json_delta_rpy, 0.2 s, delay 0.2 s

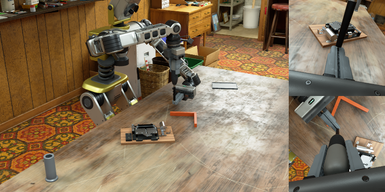R 451 -140 254, 3 6 -100, 90 -44 0, 32. L 450 -129 89, 0 -97 -23, -100 0 0, 1. Base. Camera 1278 -1694 853, -50 78 -38, 84 53 -2

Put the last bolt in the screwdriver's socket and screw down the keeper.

{"right": {"grip": 0.00}, "left": {"grip": 0.00}}
